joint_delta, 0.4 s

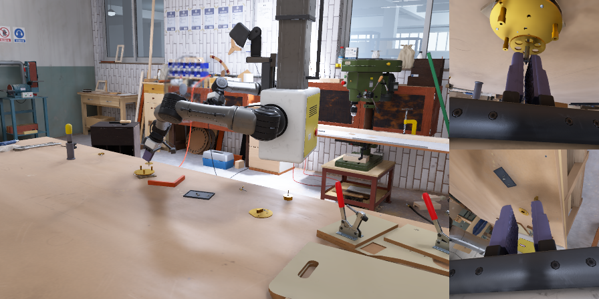R joints 109 63 -99 107 131 -74 59, 469 -253 291, -8 59 -80, -34 -77 -54, 20. L joints 98 5 -122 67 82 -56 77, 691 28 95, 45 7 -89, -15 99 0, 7. Torso joints 238. Base. Camera -385 1582 557, 39 -90 -22, -92 -40 1

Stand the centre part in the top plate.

R525497476498512503495500 L477474489406544522429501 T495 B500500500
